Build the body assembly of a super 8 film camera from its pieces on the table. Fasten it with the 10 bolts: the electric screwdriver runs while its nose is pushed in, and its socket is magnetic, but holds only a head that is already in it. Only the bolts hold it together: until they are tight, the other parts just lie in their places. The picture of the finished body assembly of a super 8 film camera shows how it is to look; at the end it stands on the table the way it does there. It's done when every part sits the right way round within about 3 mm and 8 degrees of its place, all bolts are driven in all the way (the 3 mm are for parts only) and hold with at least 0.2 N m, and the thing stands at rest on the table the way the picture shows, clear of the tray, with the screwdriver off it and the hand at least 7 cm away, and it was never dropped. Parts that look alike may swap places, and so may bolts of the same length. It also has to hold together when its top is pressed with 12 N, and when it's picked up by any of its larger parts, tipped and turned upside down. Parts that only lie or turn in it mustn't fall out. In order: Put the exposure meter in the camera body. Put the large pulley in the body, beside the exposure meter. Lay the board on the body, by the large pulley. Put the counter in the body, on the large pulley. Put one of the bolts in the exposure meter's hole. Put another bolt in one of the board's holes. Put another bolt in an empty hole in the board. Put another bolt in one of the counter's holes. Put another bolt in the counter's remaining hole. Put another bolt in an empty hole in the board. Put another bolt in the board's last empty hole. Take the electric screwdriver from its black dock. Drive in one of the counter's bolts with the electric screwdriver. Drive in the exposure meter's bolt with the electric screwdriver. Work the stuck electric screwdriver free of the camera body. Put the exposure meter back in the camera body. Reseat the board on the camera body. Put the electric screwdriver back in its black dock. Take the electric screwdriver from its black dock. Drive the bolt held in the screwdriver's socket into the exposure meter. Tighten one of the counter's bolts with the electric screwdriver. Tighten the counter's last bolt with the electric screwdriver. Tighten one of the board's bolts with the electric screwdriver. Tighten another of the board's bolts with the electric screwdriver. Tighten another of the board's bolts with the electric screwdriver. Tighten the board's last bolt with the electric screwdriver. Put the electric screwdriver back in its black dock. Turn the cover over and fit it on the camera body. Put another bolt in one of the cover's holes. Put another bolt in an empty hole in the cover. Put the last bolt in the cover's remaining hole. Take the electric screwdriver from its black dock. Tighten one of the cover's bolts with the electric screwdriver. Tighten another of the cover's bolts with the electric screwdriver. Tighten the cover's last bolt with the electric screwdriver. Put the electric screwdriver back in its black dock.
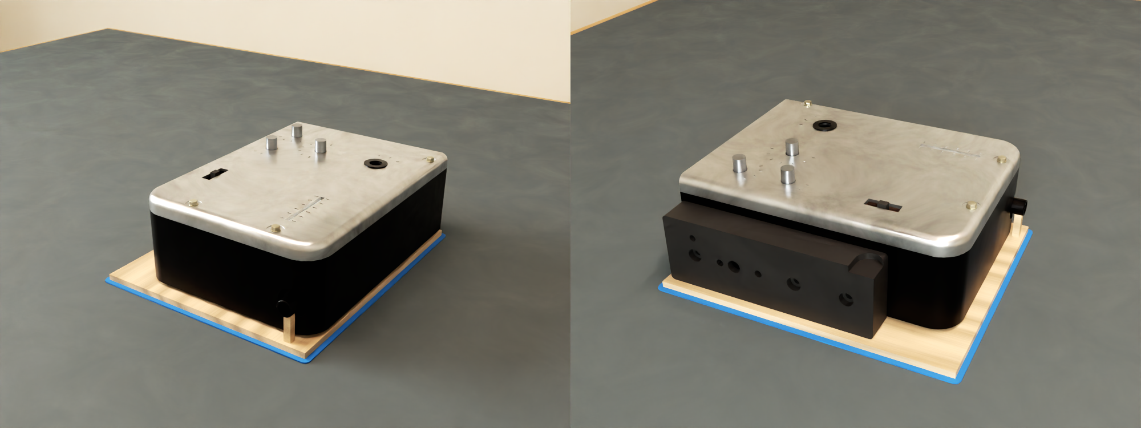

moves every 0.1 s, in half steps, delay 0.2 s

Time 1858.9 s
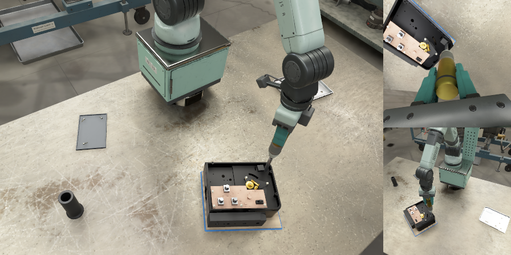C553 R570649355510599496556498583033e532537410

hold
hold
hold
hold
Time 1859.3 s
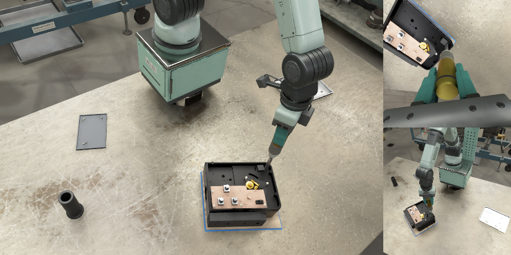C553 R570649355510599496557498582033e532537410

hold
R494502499502500499500
R491502501500500496500
R488502503499500494500
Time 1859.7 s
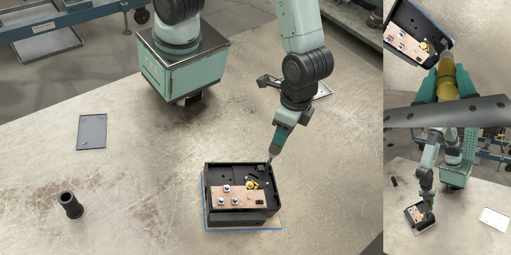C553 R570649355510599496557498582033e532537410

R488502500500500493500
hold
R500502496503500501500
R505502492505500504500
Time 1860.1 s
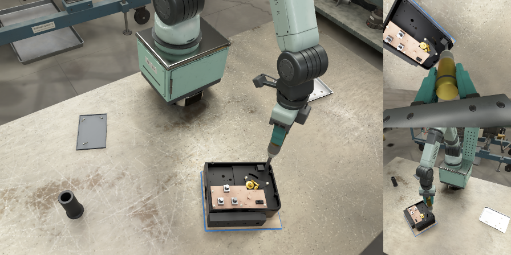C553 R569649356513599494556498583033e530536410

R506502491506502506500
R506502491506502506500
R503502493505500504500
hold
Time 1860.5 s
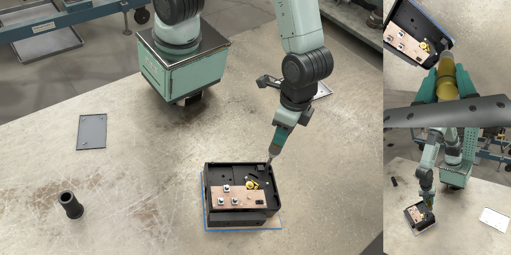C553 R570649355510599496557498582033e532537410

R494502499501500497500
R488502503499500494500
R489502505499500494500
R488502503499500494500
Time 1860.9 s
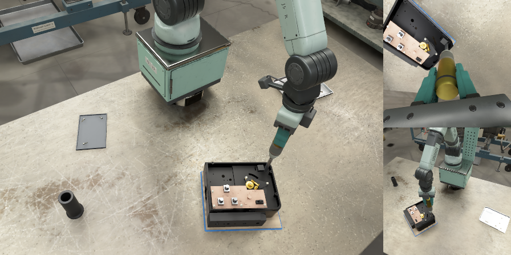C553 R570649355510599497557497582033e532537409

R489502502
R493502500
R500502496503500501500
R505502492505502504500
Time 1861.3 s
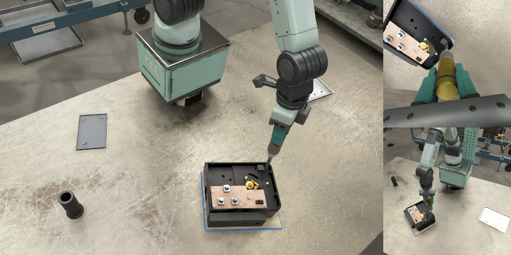C553 R569649356513599494556498583033e530536410

R506502491506502506500
R506502491506500506500
R505502492
R501502497
